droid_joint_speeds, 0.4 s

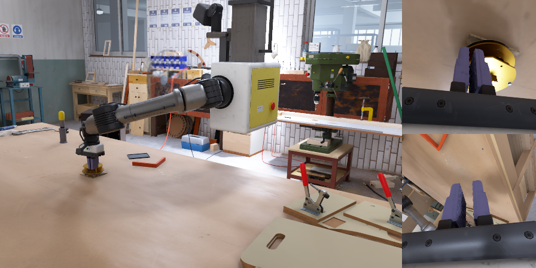R joints 52 60 -39 100 108 -93 54, 490 -324 265, -7 60 -80, -34 -77 -54, 14. L joints 71 50 -89 80 80 -74 -48, 570 370 58, -1 0 -100, 98 19 -1, 6. Torso joints 315. Base. Camera -712 1331 557, 56 -80 -22, -81 -58 1

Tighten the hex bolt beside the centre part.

[-0.02, 0.00, 0.00, 0.00, -0.01, 0.01, -0.01, 0.86, 0.02, -0.07, -0.04, -0.12, 0.03, 0.03, -1.54, 0.94, 0.008, 0.000, 0.000, 0.000]
